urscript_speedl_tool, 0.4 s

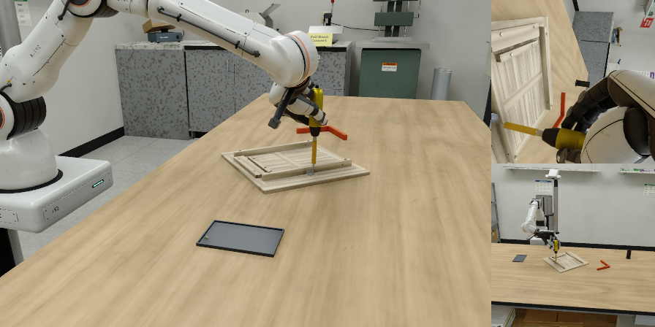R 168 246 1000, 67 59 46, -56 -1 83, 24, tips 22 45 176, 34 91 178, 10 89 178, -14 61 80, -31 59 73. Base. Camera 1167, 0 34 94, 100 1 0

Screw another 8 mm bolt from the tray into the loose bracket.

speedl(in_tool([0.008, -0.006, 0.002, 0.01, 0.02, -0.01]), a=5)
rq_move(237)
set_thumb([0.003, 0.001, -0.001])
set_index([0.000, 0.000, 0.000])
set_middle([0.000, 0.000, 0.000])
set_ring([0.000, 0.000, 0.000])
set_little([0.000, 0.000, 0.000])
set_base([0.000, 0.000, 0.000])
